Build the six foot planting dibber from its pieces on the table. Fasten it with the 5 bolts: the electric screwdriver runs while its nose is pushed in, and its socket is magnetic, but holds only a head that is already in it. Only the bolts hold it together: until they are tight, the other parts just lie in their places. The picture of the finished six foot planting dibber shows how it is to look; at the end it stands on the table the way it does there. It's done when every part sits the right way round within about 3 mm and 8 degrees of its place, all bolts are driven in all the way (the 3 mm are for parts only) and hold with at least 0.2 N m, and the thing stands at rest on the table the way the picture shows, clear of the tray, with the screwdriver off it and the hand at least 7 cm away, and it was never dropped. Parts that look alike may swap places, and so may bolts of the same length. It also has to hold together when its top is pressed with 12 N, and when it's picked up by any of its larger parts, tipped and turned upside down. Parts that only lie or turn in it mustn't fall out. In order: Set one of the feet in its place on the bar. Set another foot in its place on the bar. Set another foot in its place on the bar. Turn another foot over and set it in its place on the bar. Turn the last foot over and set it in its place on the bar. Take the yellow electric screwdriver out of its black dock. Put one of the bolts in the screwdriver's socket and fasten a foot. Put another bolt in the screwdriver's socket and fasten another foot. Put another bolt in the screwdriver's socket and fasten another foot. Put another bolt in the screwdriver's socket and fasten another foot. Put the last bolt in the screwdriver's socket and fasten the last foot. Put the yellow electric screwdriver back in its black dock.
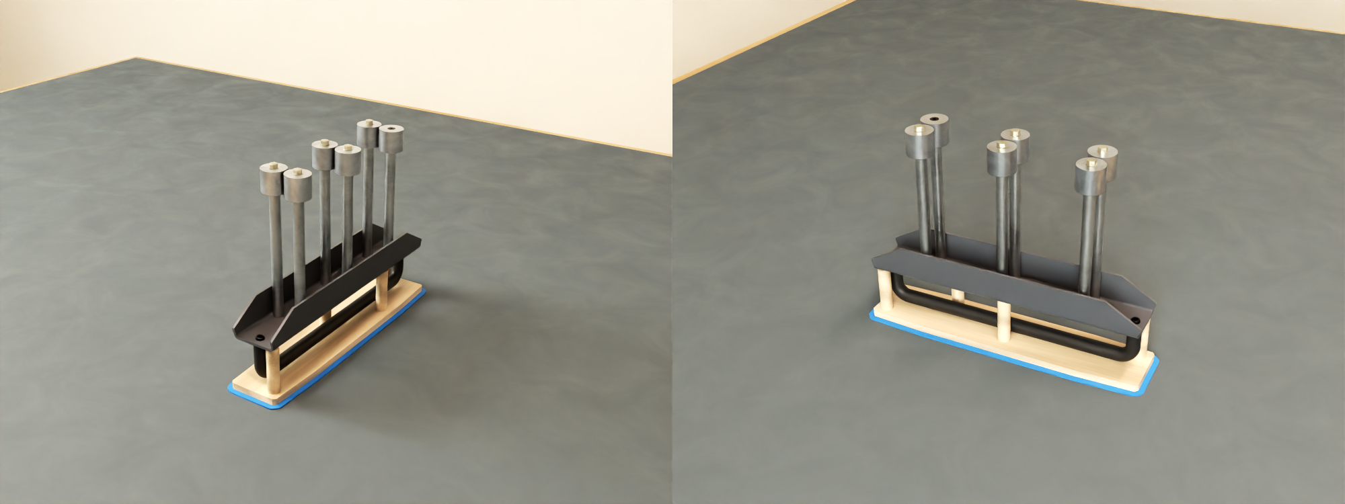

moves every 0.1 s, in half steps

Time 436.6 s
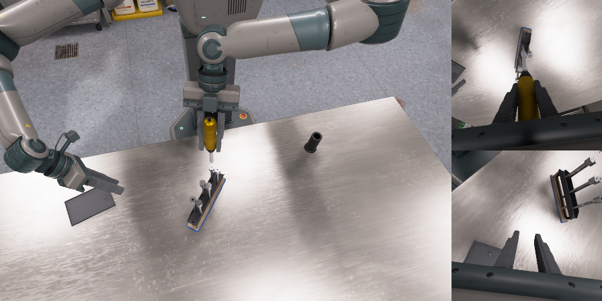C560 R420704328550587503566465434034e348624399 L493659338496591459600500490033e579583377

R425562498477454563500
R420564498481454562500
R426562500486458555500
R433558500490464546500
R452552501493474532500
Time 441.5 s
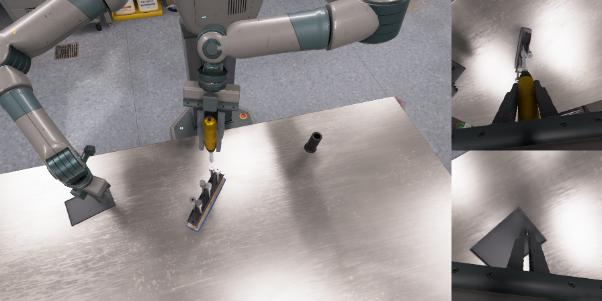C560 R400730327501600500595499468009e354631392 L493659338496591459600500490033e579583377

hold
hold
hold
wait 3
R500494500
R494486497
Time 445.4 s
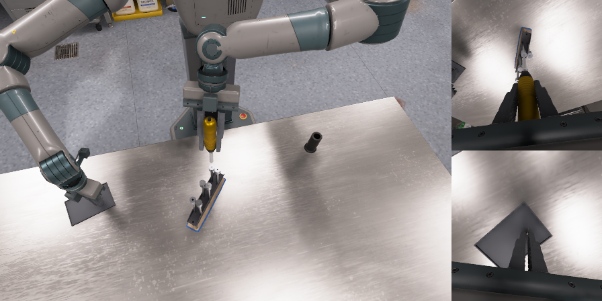C560 R397730325501600500595499468018e354630392 L493659338496591459600500490033e579583377

hold
R501488502
R500478500
R498474501498522501500
R496476505500550500500
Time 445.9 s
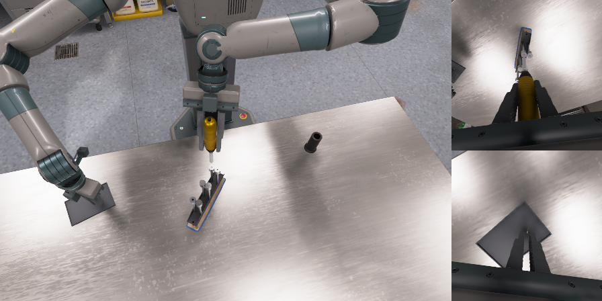C560 R397728324501600500594499466011e354630393 L493659338496591459600500490033e579583377

R495484508500580500500
R493488509500598500500
R493492509500608500500
R494496513500610500500
R496496514500612500500
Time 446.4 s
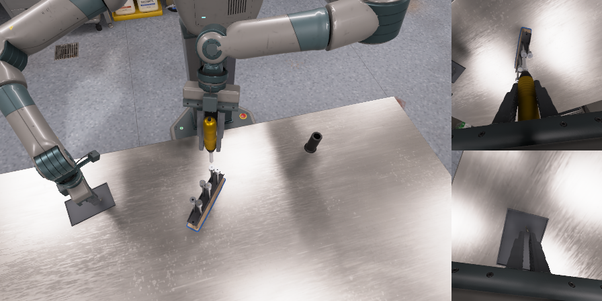C560 R395726326500600499552499414011e352629395 L493659338496591459599500490033e579583377

R499496514500612500523
R501496513500612500500
R502496515500612500500
R504496514500612500500
R504496514500612500500e500498500
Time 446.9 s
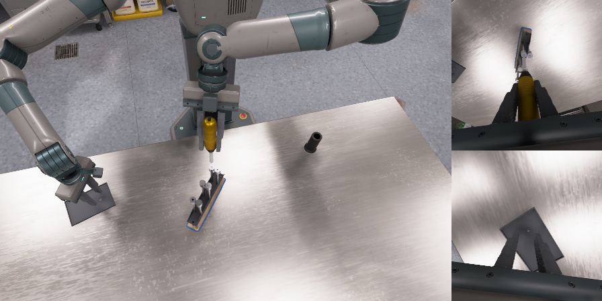C560 R395725328500600500473500404034e351629396 L493659338496591459600500490033e579583377

R505496513500612500500
R506496510500612500500
R509496511500612500500
R511496510500612500500
R513494506500612500500
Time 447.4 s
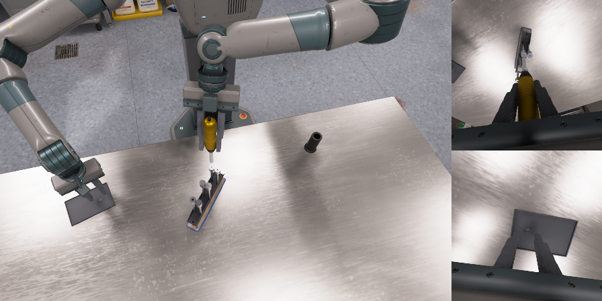C560 R396725330500600500411500455034e351629397 L493659338496591459600500490033e579583377

R515494505500612500500
R514494504500606500500
R512492505500596500500
R508492502501570502500
hold
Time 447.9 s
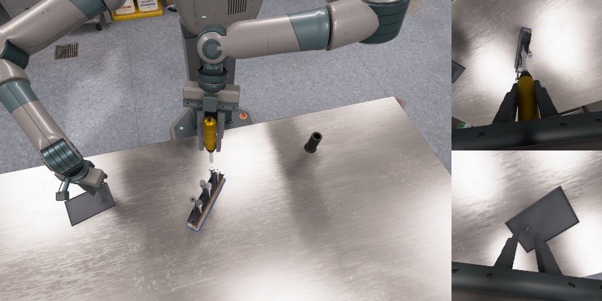C560 R398724331500600501403500526034e352631397 L493659338496591459600500490033e579583377

hold
R501496502500504500500
hold
hold
R502498503
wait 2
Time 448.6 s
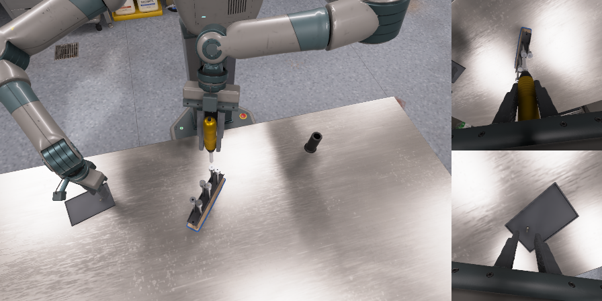C560 R399724330500600501405499532034e352631397 L493659338496591459600500490033e579583377

hold
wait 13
R501498502498500501475
R502502503498504501500
R502508503500506500500
R502512503500506500500
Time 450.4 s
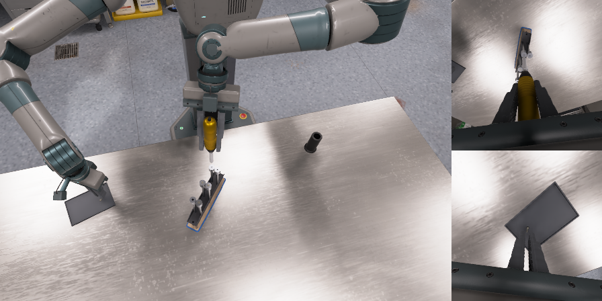C560 R399725331499600501406499534008e352632397 L493659338496591459600500490033e579583377

R501512502500506500500
R501512502
R500510500
R501510502
R501508502
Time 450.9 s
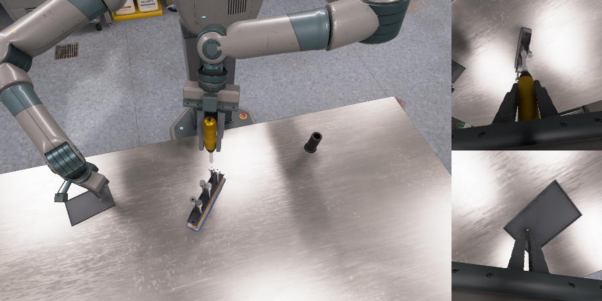C560 R399728330500600501407499536008e353633396 L493659338496591459600500490033e579583377

R501506502
R501504502
R501502502
R502502503
R502502503
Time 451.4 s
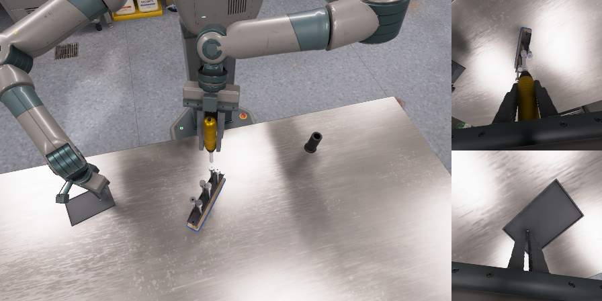C560 R399730330500600501407499536008e353634396 L493659338496591459600500490033e579583377

R504502502
R503502501
R501502502
R501504502
R501498502
hold
